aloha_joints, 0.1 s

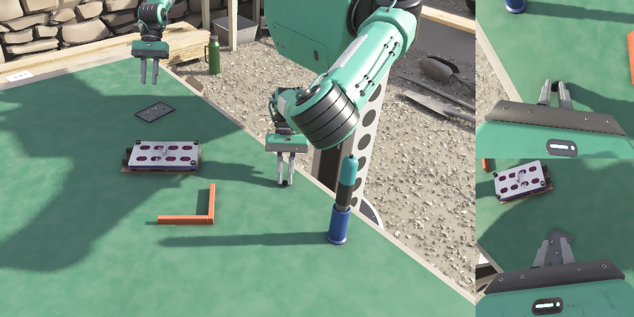R joints 52 88 -72 128 -96 41 -12, 461 -339 878, 38 44 -82, 76 -65 0, 24. L joints 83 25 -131 137 47 -102 -7, 343 205 777, 36 45 -82, 77 -64 -1, 15. Torso joints 602. Base. Camera 975 887 1527, -46 -66 -59, -82 57 0
[1.449, 0.429, -2.292, 2.395, 0.812, -1.777, -0.115, 0.13, 0.908, 1.540, -1.249, 2.231, -1.678, 0.709, -0.216, 0.22, 0.602, 0.000, 0.000, 0.000]

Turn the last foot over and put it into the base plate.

[1.453, 0.430, -2.288, 2.399, 0.817, -1.780, -0.115, 0.09, 0.909, 1.534, -1.248, 2.230, -1.678, 0.714, -0.200, 0.27, 0.602, 0.000, 0.000, 0.000]
